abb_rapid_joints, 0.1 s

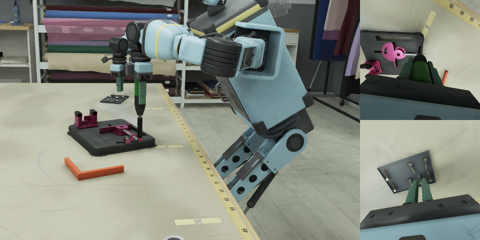R joints 116 70 -94 104 87 -82 59, 478 -407 49, -3 0 -100, -42 -91 1, 11. L joints 126 62 -85 119 -84 97 -112, 445 292 166, 0 0 -100, -19 98 0, 36. Torso joints 347. Base. Camera 567 1636 488, -18 -94 -28, -98 18 4
T_ROB_R: MoveAbsJ [116.2,69.9,-94.4,103.9,86.9,-82.3,59.1], vmax, fine, tool0;
T_ROB_R: g_MoveTo 10.6;
T_ROB_L: MoveAbsJ [125.6,62.2,-85.1,118.9,-84.1,97.1,-112.1], vmax, fine, tool0;
T_ROB_L: g_MoveTo 36.0;
Set_torso [347.0];
Set_base [0.0,0.0,0.0];

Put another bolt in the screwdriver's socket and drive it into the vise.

T_ROB_R: MoveAbsJ [116.3,69.7,-94.4,103.7,87.0,-82.4,59.1], vmax, fine, tool0;
T_ROB_L: MoveAbsJ [124.7,62.4,-85.7,119.0,-85.1,96.1,-112.4], vmax, fine, tool0;
T_ROB_L: g_MoveTo 0.0;
Set_base [0.0,0.2,0.0];
